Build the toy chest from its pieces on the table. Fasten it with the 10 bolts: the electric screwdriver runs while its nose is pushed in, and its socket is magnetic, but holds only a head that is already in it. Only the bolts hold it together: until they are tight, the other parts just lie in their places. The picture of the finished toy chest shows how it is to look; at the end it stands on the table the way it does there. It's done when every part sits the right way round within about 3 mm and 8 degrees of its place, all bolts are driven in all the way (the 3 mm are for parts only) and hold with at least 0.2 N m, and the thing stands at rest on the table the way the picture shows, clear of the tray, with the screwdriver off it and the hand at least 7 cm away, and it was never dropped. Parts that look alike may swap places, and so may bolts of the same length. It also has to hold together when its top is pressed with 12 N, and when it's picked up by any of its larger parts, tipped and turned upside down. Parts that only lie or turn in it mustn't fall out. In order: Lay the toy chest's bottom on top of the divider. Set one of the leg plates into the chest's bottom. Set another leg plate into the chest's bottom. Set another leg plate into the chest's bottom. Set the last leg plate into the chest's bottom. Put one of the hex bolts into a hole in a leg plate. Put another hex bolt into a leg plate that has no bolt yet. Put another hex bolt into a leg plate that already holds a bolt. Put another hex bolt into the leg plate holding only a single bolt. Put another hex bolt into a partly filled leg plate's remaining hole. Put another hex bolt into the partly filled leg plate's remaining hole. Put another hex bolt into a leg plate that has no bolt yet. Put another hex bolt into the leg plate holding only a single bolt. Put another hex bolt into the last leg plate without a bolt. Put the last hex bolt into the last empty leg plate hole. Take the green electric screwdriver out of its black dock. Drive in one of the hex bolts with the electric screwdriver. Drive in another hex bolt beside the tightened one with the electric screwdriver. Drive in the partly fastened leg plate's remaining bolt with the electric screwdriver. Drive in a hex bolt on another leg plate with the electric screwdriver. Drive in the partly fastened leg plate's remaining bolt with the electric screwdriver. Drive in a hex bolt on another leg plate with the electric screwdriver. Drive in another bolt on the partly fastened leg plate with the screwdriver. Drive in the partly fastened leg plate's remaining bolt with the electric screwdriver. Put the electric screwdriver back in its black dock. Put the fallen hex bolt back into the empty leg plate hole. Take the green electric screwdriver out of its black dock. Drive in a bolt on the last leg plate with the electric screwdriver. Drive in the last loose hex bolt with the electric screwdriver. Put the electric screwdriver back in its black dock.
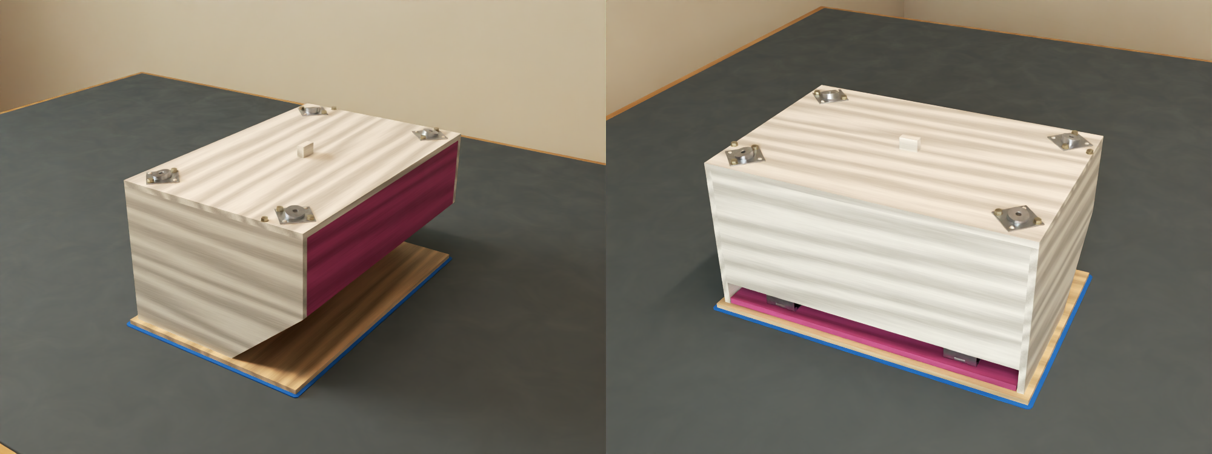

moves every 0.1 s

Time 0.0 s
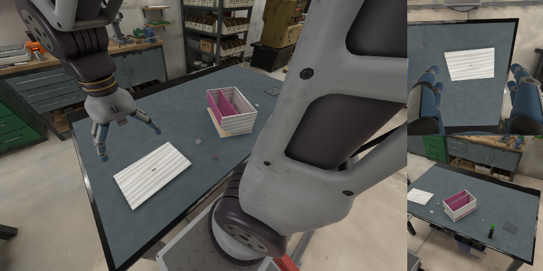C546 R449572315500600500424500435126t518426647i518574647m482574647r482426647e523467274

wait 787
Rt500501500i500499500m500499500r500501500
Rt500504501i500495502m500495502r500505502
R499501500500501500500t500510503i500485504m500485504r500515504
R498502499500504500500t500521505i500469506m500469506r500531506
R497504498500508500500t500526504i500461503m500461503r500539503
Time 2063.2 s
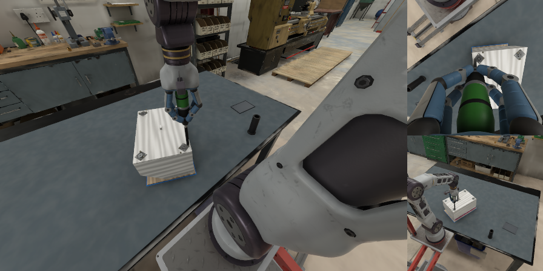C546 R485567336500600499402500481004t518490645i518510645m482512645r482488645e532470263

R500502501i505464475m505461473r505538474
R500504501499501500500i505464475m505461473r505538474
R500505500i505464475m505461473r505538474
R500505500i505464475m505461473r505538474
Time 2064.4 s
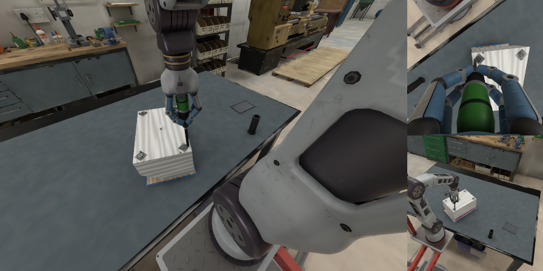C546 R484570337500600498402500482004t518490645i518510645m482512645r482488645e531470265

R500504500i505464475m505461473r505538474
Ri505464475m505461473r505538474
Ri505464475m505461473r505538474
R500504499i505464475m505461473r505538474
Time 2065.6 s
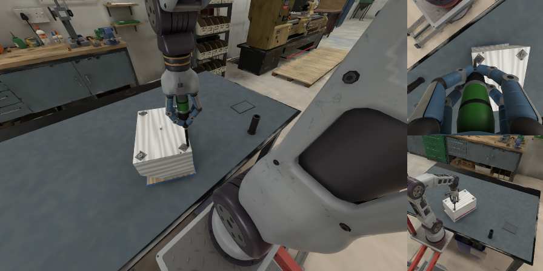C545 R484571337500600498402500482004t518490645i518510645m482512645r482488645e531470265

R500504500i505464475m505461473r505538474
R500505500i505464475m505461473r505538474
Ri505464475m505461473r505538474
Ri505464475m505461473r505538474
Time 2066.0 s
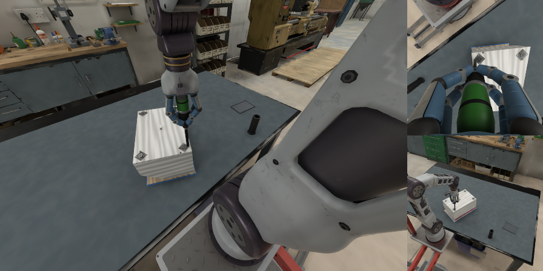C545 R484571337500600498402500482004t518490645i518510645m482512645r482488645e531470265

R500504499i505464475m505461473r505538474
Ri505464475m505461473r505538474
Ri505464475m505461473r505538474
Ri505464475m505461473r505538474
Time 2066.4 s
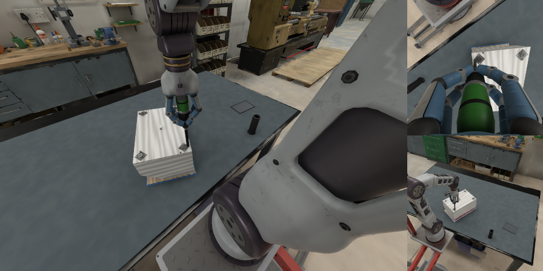C546 R484571337500600498402500482004t518490645i518510645m482512645r482488645e531470265

R500504500i505464475m505461473r505538474
Ri505464475m505461473r505538474
Ri505464475m505461473r505538473
R501504499i505464475m505461473r505538473
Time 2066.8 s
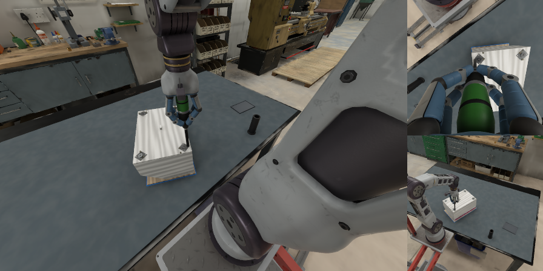C545 R484571337500600498402500482004t518490645i518510645m482512645r482488645e531470265

Ri505464475m505461473r505538474
R500505499i505464475m505461473r505538474
R500504500i505464475m505461473r505538474
Ri505464475m505461473r505538474
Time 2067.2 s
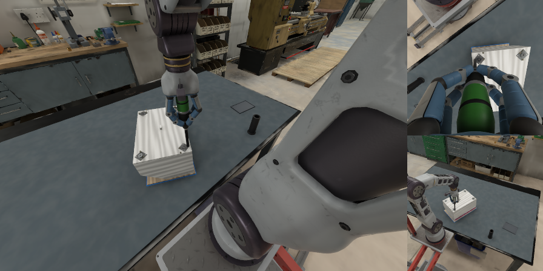C545 R484571337500600498402500482004t518490645i518510645m482512645r482488645e531470265

Ri505464475m505461473r505538474
Ri505464475m505461473r505538474
R500505499i505464475m505461473r505538474
Ri505464475m505461473r505538474
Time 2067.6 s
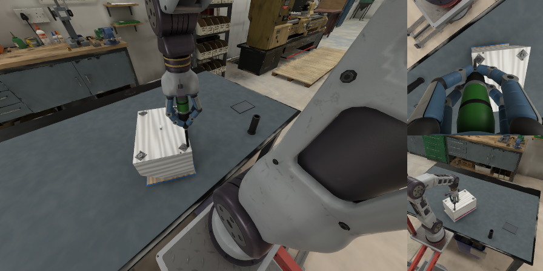C545 R484572337500600498402500482004t518490645i518510645m482512645r482488645e531470265

R500504500i505464475m505461473r505538473
Ri505464475m505461473r505538473
R500504500i505465476m505461473r505538474
Ri505464475m505462473r505538473
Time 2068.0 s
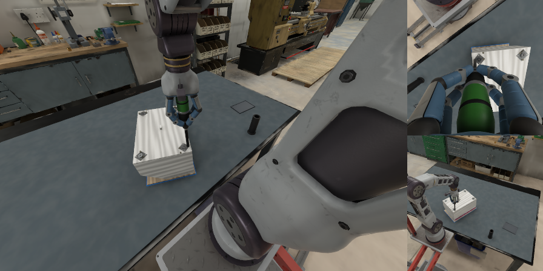C545 R484572337500600498402500481004t518490645i518510645m482512645r482488645e531470266

Ri505464475m505462473r505538473
Ri505464475m505462473r505538473
Ri505464475m505462473r505538473
Ri505464475m505462473r505538473
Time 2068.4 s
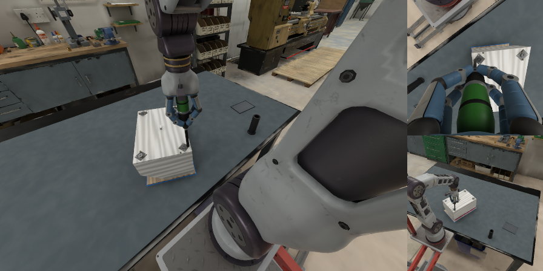C545 R484572337500600498402500482004t518490645i518510645m482512645r482488645e531470266

Ri505464475m505462473r505538473
Ri505464475m505462473r505538473
Ri505464475m505462473r505538473
Ri505464475m505462473r505538473
Ri505464475m505462473r505538473
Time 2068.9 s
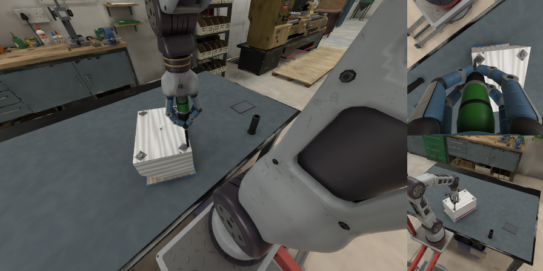C545 R484572337500600498402500482004t518490645i518510645m482512645r482488645e531470266

Ri505464475m505462473r505538473
Ri505464475m505462473r505538473
Ri505464475m505462473r505538473
Ri505464475m505462473r505538473
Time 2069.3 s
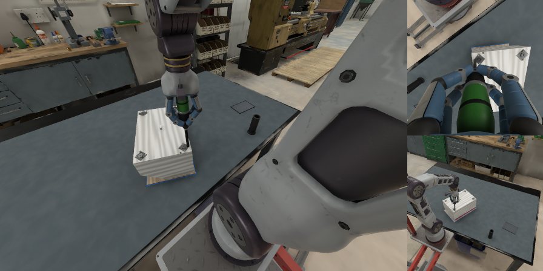C545 R484572337500600498402500482004t518490645i518510645m482512645r482488645e531470266

Ri505464475m505462473r505538473
Ri505464475m505462473r505538473
Ri505464475m505462473r505538473
Ri505464475m505462473r505538473
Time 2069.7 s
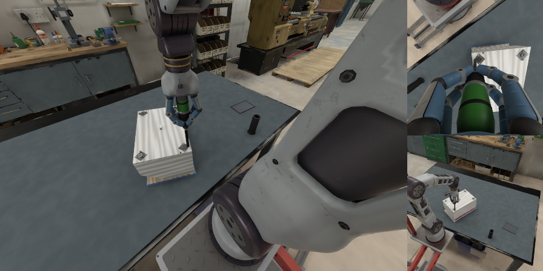C545 R484572337500600498402500482004t518490645i518510645m482512645r482488645e531470266

Rt497526484i505464475m505462473r505538473
Ri505464475m505462473r505538473
Ri505464475m505462473r505538473
Ri505464475m505462473r505538473
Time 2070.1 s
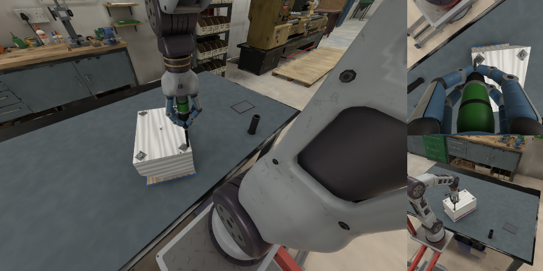C545 R484572337500600498402500482004t518490645i518510645m482512645r482488645e531470266

Ri505464475m505462473r505538473
Ri505464475m505462473r505538473
Ri505464475m505462473r505538473
Ri505464475m505462473r505538473
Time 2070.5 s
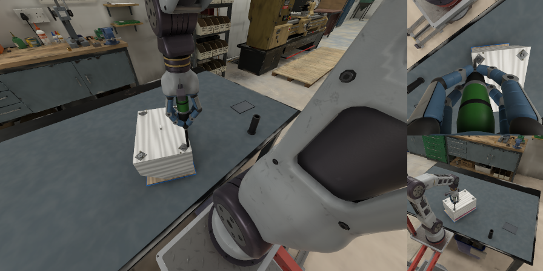C545 R484572337500600498402500482004t518490645i518510645m482512645r482488645e531470266

Ri505464475m505462473r505538473
Ri505464475m505462473r505538473
Ri505464475m505462473r505538473
Ri505464475m505462473r505538473
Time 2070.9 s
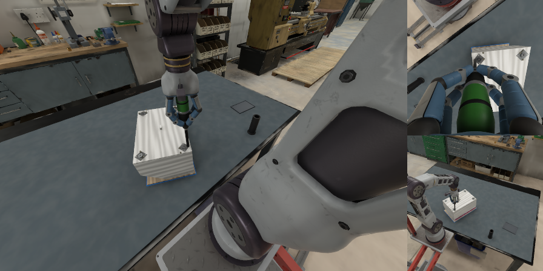C545 R484572337500600498402500482004t518490645i518510645m482512645r482488645e531470266

Ri505464475m505462473r505538473
Ri505464475m505462473r505538473
Ri505464475m505462473r505538473
Ri505464475m505462473r505538473
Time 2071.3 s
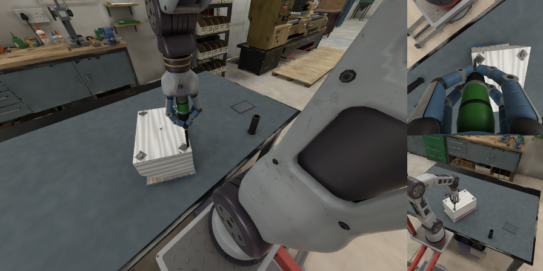C545 R484572337500600498402500482004t518490645i518510645m482512645r482488645e531470266

Ri505464475m505462473r505538473
Ri505464475m505462473r505538473
Ri505464475m505462473r505538473
Ri505464475m505462473r505538473
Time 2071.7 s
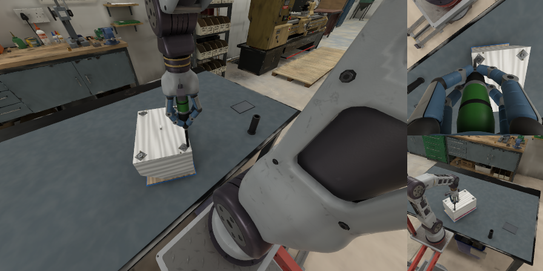C545 R484572337500600498402500482004t518490645i518510645m482512645r482488645e531470266

Ri505464475m505462473r505538473
Ri505464475m505462473r505538473
Ri505464475m505462473r505538473
Ri505464475m505462473r505538473
Ri505464475m505462473r505538473
Ri505464475m505462473r505538473
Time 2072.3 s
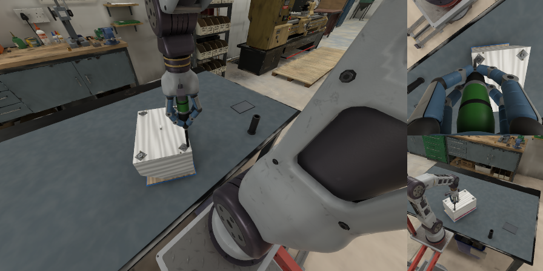C545 R484572337500600498402500482004t518490645i518510645m482512645r482488645e531470266

Ri505464475m505462473r505538473
Ri505464475m505462473r505538473
Ri505464475m505462473r505538473
Ri505464475m505462473r505538473
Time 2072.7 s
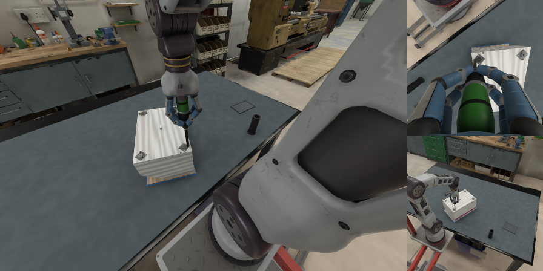C545 R484572337500600498402500482004t518490645i518510645m482512645r482488645e531470266

Ri505464475m505462473r505538473
Ri505464475m505462473r505538473
Ri505464475m505462473r505538473
Ri505464475m505462473r505538473
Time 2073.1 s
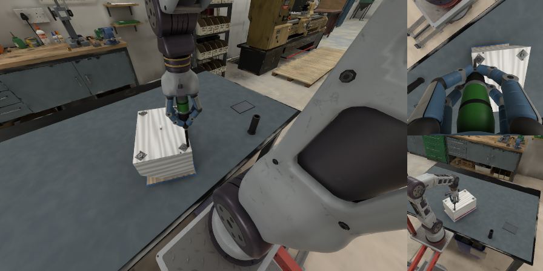C545 R484572337500600498402500482004t518490645i518510645m482512645r482488645e531470266

Ri505464475m505462473r505538473
Ri505464475m505462473r505538473
Ri505464475m505462473r505538473
Ri505464475m505462473r505538473
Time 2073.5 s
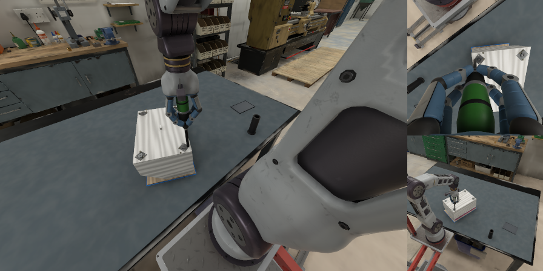C545 R484572337500600498402500482004t518490645i518510645m482512645r482488645e531470266

Ri505464475m505462473r505538473
R500503499i505464475m505462473r505538473
R500501499i505464475m505462473r505538473
R501497500i505464475m505462473r505538473
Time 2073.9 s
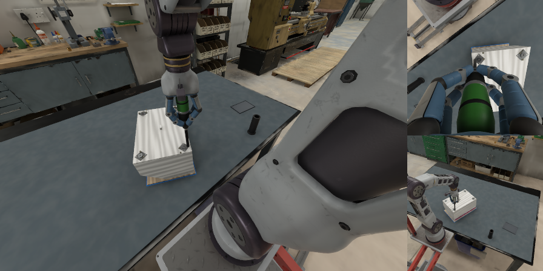C546 R484571337500600498402500482004t518490645i518510645m482512645r482488645e531470265

R501494500i505464475m505462473r505538473
R499490504i505464475m505462473r505538473
R496485509i505464475m505461473r505538473
R490484519i505464475m505462473r505538473
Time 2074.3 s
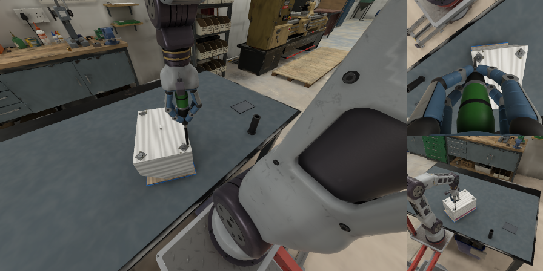C546 R484568338500600498402500482004t518490645i518510645m482512645r482488645e531470265

R486486528i505464475m505462473r505538473
R483487537i505464475m505462473r505538473
R483487542501499500500i505464475m505462473r505538473
R482489545i505464475m505462473r505538473
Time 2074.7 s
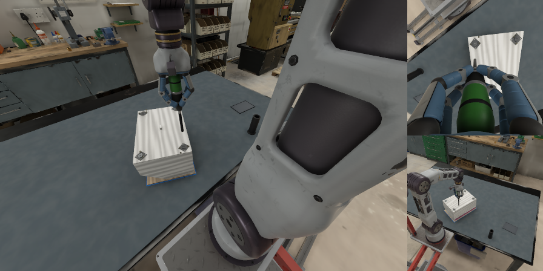C546 R478562352500600498402500481004t518490645i518510645m482512645r482488645e524469276

R483492545i505464475m505462473r505538473
R484495546501500501500i505464475m505462473r505538473
R484497547i505464475m505462473r505538473
R485499547i505464475m505462473r505538473
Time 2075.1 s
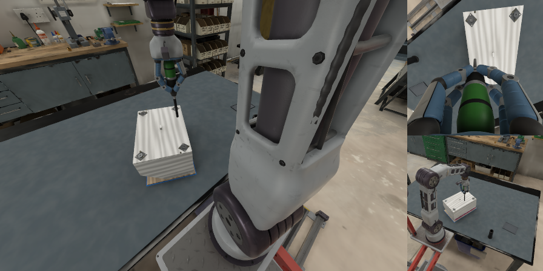C546 R471560370499600499402499481004t518490645i518510645m482512645r482488645e515471292

R485500547i505464475m505462473r505538473
R487502547i505464475m505462473r505538473
R488505547i505464475m505462473r505538473
R490507544i505464475m505462473r505538473
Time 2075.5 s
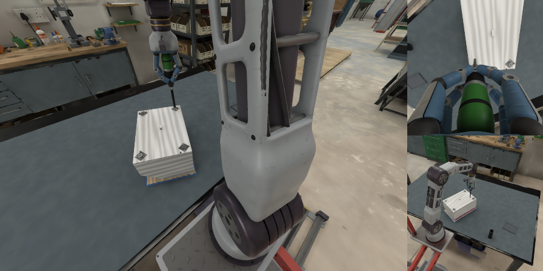C546 R465561389499600499402499481004t518490645i518510645m482512645r482488645e508476309

R491508539502500501500i505464475m505462473r505538473
R494507530i505464475m505462473r505538473
R496507522i505464475m505462473r505538473
R498504513i505464475m505462473r505538473
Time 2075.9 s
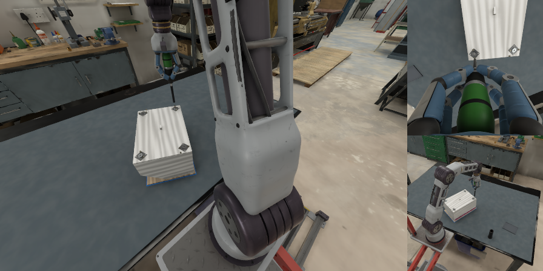C546 R463564402499600500402499480004t518490645i518510645m482512645r482488645e503481319

R499502506i505464475m505462473r505538473
Ri505464475m505462473r505538473
Ri505464475m505462473r505538473
R500499500i505464475m505462473r505538473
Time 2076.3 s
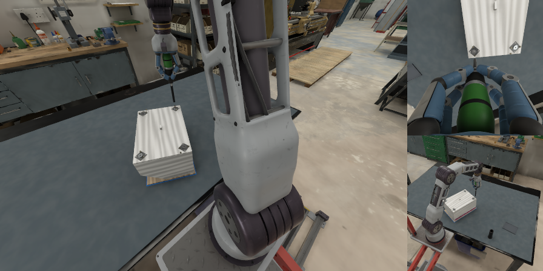C546 R462565404499600500402499480004t518490645i518510645m482512645r482488645e503482321

Ri505464475m505462473r505538473
Ri505464475m505462473r505538473
Ri505464475m505462473r505538473
Ri505464475m505462473r505538473
Ri505464475m505462473r505538473
Ri505464475m505462473r505538473
Ri505464475m505462473r505538473
Ri505464475m505462473r505538473
Ri505464475m505462473r505538473
Ri505464475m505462473r505538473
Ri505464475m505462473r505538473
Ri505464475m505462473r505538473
Ri505464475m505462473r505538473
Ri505464475m505462473r505538473
Ri505464475m505462473r505538473
Ri505464475m505462473r505538473
Ri505464475m505462473r505538473
Ri505464475m505462473r505538473
Ri505464475m505462473r505538473
Ri505464475m505462473r505538473
Ri505464475m505462473r505538473
Ri505464475m505462473r505538473
Ri505464475m505462473r505538473
Ri505464475m505462473r505538473
Ri505464475m505462473r505538473
Ri505464475m505462473r505538473
Ri505464475m505462473r505538473
Ri505464475m505462473r505538473
Ri505464475m505462473r505538473
Ri505464475m505462473r505538473
Ri505464475m505462473r505538473
Ri505464475m505462473r505538473
Ri505464475m505462473r505538473
Ri505464475m505462473r505538473
Ri505464475m505462473r505538473
Ri505464475m505462473r505538473
Ri505464475m505462473r505538473
Ri505464475m505462473r505538473
Ri505464475m505462473r505538473
Ri505464475m505462473r505538473
Ri505464475m505462473r505538473
Ri505464475m505462473r505538473
Ri505464475m505462473r505538473
Ri505464475m505462473r505538473
Ri505464475m505462473r505538473
Ri505464475m505462473r505538473
Ri505464475m505462473r505538473
Ri505464475m505462473r505538473
Ri505464475m505462473r505538473
Ri505464475m505462473r505538473
Ri505464475m505462473r505538473
Ri505464475m505462473r505538473
Ri505464475m505462473r505538473
Ri505464475m505462473r505538473
Ri505464475m505462473r505538473
Ri505464475m505462473r505538473
Ri505464475m505462473r505538473
Ri505464475m505462473r505538473
Ri505464475m505462473r505538473
Ri505464475m505462473r505538473
Ri505464475m505462473r505538473
Ri505464475m505462473r505538473
Ri505464475m505462473r505538473
Ri505464475m505462473r505538473
Ri505464475m505462473r505538473
Ri505464475m505462473r505538473
Ri505464475m505462473r505538473
Ri505464475m505462473r505538473
Ri505464475m505462473r505538473
Ri505464475m505462473r505538473
Ri505464475m505462473r505538473
Ri505464475m505462473r505538473
Ri505464475m505462473r505538473
Ri505464475m505462473r505538473
Ri505464475m505462473r505538473
Ri505464475m505462473r505538473
Ri505464475m505462473r505538473
Ri505464475m505462473r505538473
Ri505464475m505462473r505538473
Ri505464475m505462473r505538473
Ri505464475m505462473r505538473
Ri505464475m505462473r505538473
Ri505464475m505462473r505538473
Ri505464475m505462473r505538473
Ri505464476m505462474r505538474
Ri505464476m505462474r505538474
Ri505464475m505462473r505538473
Ri505464475m505462473r505538473
Ri505464475m505462473r505538473
R500500499i505464476m505462474r505538474
R501500498i505464476m505462474r505538474
R501501496i505464475m505462473r505538473
R501501494i505464475m505462473r505538473
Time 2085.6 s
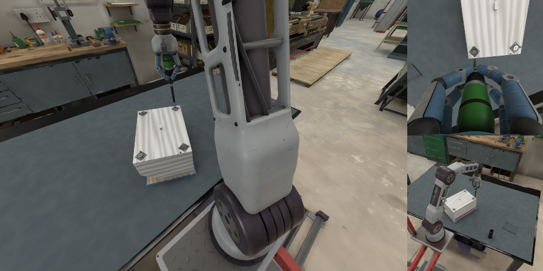C546 R463566403499600501402499481004t518490645i518510645m482512645r482488645e503482320

R501502493i505464475m505462473r505538473
R501502494i505464476m505462474r505538474
R501502496i505464476m505462474r505538474
Ri505464475m505462473r505538473
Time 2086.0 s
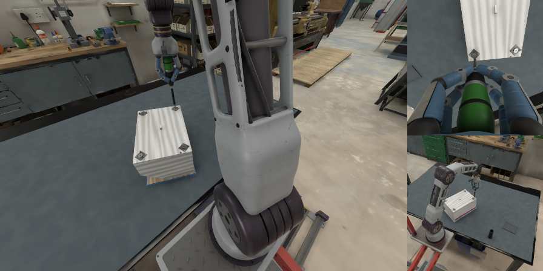C546 R463567401499600501402499481004t518490645i518510645m482512645r482488645e504481319

R501500500i505464475m505462473r505538473
Ri505464475m505462473r505538473
Ri505464476m505462474r505538474
Ri505464476m505462474r505538474
Ri505464475m505462473r505538473
Ri505464475m505462473r505538473
Ri505464476m505462474r505538474
Ri505464476m505462474r505538474
Ri505464475m505462473r505538473
Ri505464475m505462473r505538473
Ri505464476m505462474r505538474
Ri505464476m505462474r505538474
Ri505464476m505462474r505538474
Ri505464475m505462473r505538473
Ri505464475m505462473r505538473
Ri505464476m505462474r505538474
Ri505464476m505462474r505538474
Ri505464476m505462474r505538474
Ri505464475m505462473r505538473
Ri505464475m505462473r505538473
Ri505464476m505462474r505538474
Ri505464476m505462474r505538474
Ri505464476m505462474r505538474
Ri505464475m505462473r505538473
Ri505464475m505462473r505538473
Ri505464476m505462474r505538474
Ri505464476m505462474r505538474
Ri505464476m505462474r505538474
Ri505464475m505462473r505538473
Ri505464475m505462473r505538473
Ri505464476m505462474r505538474
Ri505464476m505462474r505538474
Ri505464476m505462474r505538474
Ri505464475m505462473r505538473
Ri505464475m505462473r505538473
Ri505464476m505462474r505538474
Ri505464476m505462474r505538474
Ri505464476m505462474r505538474
Ri505464475m505462473r505538473
Ri505464475m505462473r505538473
Ri505464476m505462474r505538474
Ri505464476m505462474r505538474
Ri505464476m505462474r505538474
Ri505464475m505462473r505538473
Ri505464475m505462473r505538473
Ri505464476m505462474r505538474
R500500500i505464476m505462474r505538474
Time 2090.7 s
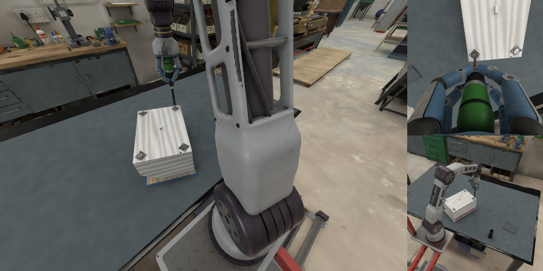C546 R463567401499600501402499481004t518490645i518510645m482512645r482488645e504481319

R500503499i505464476m505462474r505538474
R500505499i505464475m505462473r505538473
R500506500i505464475m505462473r505538473
R500506500i505464476m505462474r505538474
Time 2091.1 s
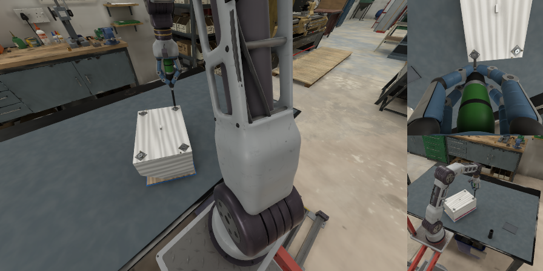C546 R463569401498600501402499481004t519490645i518510645m482512645r482488645e503481319

R500507500i505464476m505462474r505538474
Ri505464476m505462474r505538474
Ri505464476m505462474r505538474
Ri505464476m505462474r505538474
